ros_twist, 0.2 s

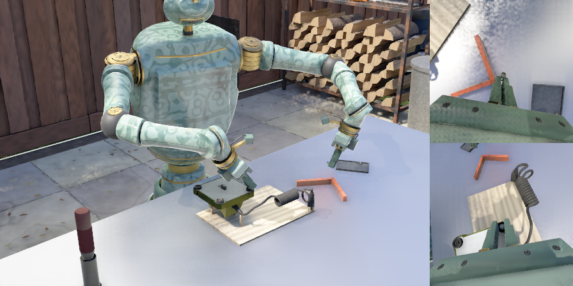R 568 -5 879, -6 62 -79, 100 9 0, 14. L 471 367 823, -13 -30 -94, -63 76 -16, 4. Base. Camera 1804 -674 1623, -84 38 -40, 42 91 -2

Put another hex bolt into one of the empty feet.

right_twist: {linear: {x: -0.019, y: 0.035, z: 0.044}, angular: {x: 0.05, y: -0.03, z: -0.05}}
right_gripper: {position: 0.017}
left_twist: {linear: {x: 0.047, y: -0.191, z: 0.028}, angular: {x: -0.38, y: 0.38, z: 0.46}}
left_gripper: {position: 0.000}
cmd_vel: {linear: {x: 0.000, y: 0.000}, angular: {z: 0.00}}
